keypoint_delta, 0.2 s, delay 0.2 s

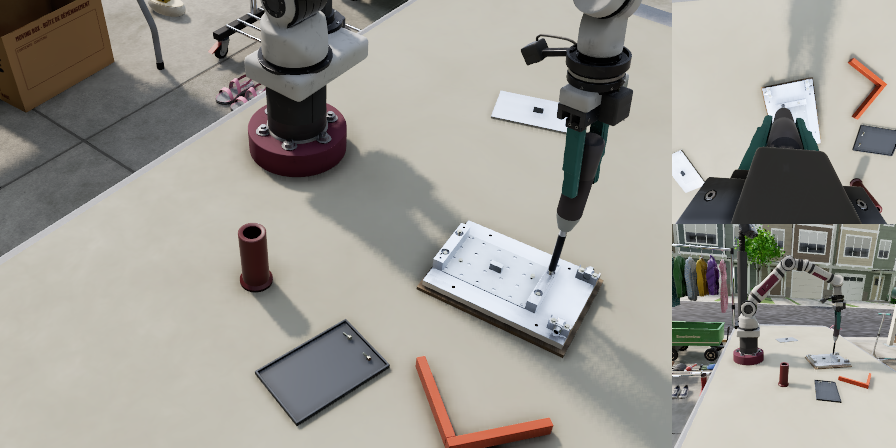R 314 613 729, 9 99 -11, -76 0 -65, 33. Camera 821, 1 69 72, 100 -1 0

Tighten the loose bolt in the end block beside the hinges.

R500503500474500478525500522
